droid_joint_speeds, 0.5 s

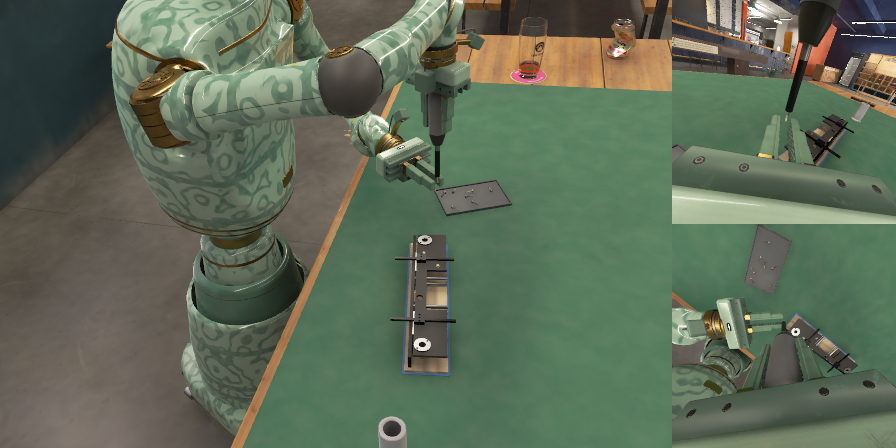R joints 114 10 -94 90 137 -108 55, 468 8 262, 2 -2 -100, 86 -50 2, 33. L joints 21 34 -55 119 -31 -26 -108, 462 15 123, 76 -65 -6, -65 -76 0, 12. Torso joints 281. Base. Camera 616 -1026 856, -26 74 -62, 96 27 -9

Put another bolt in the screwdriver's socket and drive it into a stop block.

[-0.06, 0.44, -0.01, 0.35, -0.06, 0.02, -0.10, 0.99, 0.15, 0.27, -0.16, 0.24, 0.40, -0.28, -0.07, 0.89, 0.000, 0.000, 0.000, 0.000]
